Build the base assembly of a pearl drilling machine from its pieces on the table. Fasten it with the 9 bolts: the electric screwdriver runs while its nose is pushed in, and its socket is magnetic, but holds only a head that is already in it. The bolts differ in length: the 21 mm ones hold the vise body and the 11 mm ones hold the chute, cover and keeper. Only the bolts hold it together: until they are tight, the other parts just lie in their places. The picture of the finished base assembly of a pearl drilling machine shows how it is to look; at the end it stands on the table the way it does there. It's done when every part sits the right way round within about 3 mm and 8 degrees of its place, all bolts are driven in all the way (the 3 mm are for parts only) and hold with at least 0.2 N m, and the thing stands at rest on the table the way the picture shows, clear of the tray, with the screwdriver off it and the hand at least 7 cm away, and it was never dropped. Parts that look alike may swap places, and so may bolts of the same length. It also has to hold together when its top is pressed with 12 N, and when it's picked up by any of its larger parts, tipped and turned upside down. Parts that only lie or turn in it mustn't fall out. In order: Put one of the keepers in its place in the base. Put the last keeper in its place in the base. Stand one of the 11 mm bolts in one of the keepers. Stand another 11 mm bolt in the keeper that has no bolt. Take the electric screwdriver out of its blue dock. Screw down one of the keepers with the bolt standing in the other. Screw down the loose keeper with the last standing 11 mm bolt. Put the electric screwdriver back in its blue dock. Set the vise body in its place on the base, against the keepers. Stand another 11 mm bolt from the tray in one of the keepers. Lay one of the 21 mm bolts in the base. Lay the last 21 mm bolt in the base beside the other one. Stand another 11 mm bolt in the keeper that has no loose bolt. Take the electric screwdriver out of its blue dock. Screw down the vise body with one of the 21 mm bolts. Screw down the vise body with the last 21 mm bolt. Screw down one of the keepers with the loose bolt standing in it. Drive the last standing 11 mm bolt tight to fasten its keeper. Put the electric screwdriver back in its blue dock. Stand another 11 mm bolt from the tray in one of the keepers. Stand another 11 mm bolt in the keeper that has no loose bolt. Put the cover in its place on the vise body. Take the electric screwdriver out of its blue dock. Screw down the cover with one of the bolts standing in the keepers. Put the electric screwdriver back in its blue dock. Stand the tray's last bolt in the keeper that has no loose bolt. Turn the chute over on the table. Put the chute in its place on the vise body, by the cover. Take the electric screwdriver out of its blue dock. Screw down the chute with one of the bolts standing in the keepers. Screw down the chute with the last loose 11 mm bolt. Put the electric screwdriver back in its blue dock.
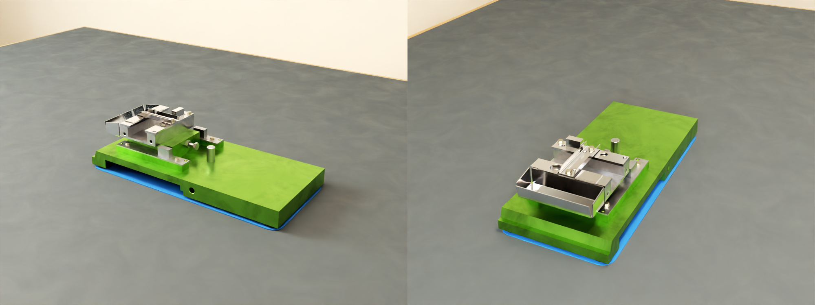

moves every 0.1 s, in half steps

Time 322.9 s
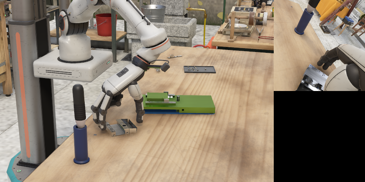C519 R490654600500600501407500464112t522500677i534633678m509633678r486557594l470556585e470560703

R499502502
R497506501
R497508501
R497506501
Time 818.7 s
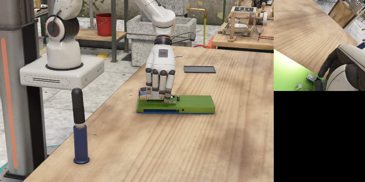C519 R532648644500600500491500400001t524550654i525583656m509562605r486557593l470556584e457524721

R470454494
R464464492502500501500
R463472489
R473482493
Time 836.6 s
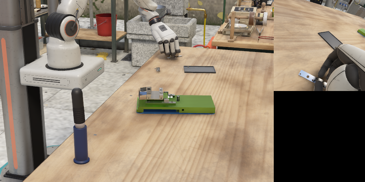C519 R551662826517598510548500412002t524550654i525584657m509562605r486557594l470556584e463537786

Rt500502501i501495500
Rt500503501i500495500
Rt500504500i500495500
Rt500504500i500495500
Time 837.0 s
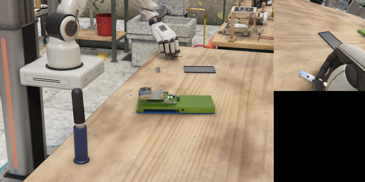C519 R551662826517598510548500412000t524552655i526579657m509562605r486557594l470556584e463537786

Rt500501499i500498499
R498498499t501504497i501495496m500500498r500500498l500500498
Rt501508495i502491494m500499495r500500496l501500496
Rt501510495i502490494r500500496l501501496
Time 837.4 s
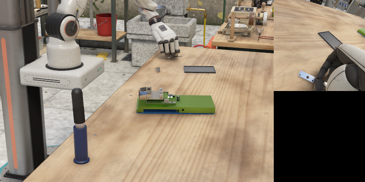C519 R551662826517598510548500412000t524553654i526577656m509561602r486557590l470556581e463537786

Ri502491495m500500495r500500496l501501496
Rm500500495r500500496l501501497
Rr500501496l500501497
Rm500500496r500501496l500501497
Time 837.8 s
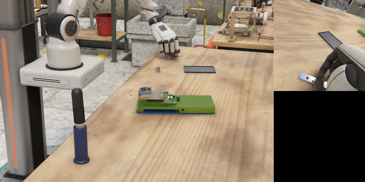C519 R551662826517598510548500412000t524554654i527577656m509561596r486557586l470557577e463537786

Ri501490495m500500496r500501496l500501497
Rm500500496r500501496l500501497
Rt502509496m500501496l500501497
Rr499502498
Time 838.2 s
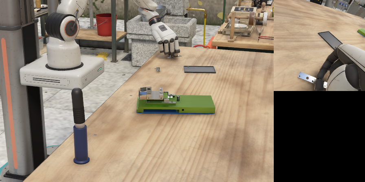C519 R551662826517598510548500412000t524553654i526577657m509562591r486558581l469559573e463537786

Rm500502498r499502498l500501499
hold
R498496499m500501499r500502499
R498484499
R496468498
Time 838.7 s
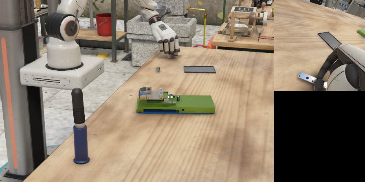C519 R551660826517598510548500412000t524553654i526577657m509564589r486561580l469560572e463537786

R496462498
R499468497
R501480498
hold
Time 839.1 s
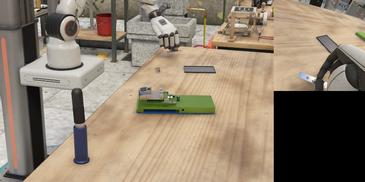C519 R551654826517598510548500412000t524553654i526577657m509564589r486561580l469560572e461534783

hold
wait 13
R498496499
R503480488
R511456470500502500500
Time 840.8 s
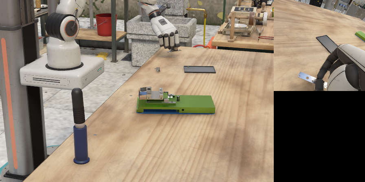C519 R551653825517598510548500412000t524553654i526577657m509564589r486561580l469560572e460534783

R521446446500510500500
R527452427500518500500
R528464414500526500500
R525470409501530498500
